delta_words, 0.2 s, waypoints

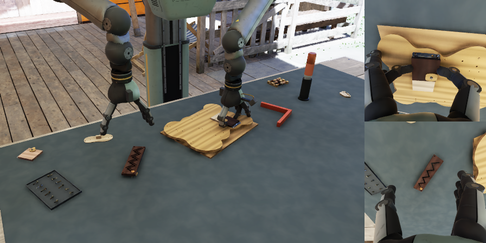R -174 511 877, 0 100 0, 86 0 51, 126, tips 0 -75 145, 23 74 147, 0 74 147, -23 74 147. L 181 620 1074, 1 100 4, -68 4 -74, 45, tips 0 32 129, 23 -90 138, 0 -31 131, -23 -90 139. Base. Camera 644, 0 50 87, 100 0 0

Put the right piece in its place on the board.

R right 0t500500500i500500500m500500500r500500500 L right 1 down 2 away 2 tipaway 0 close 15t500498499i500501500m500504499r500499499
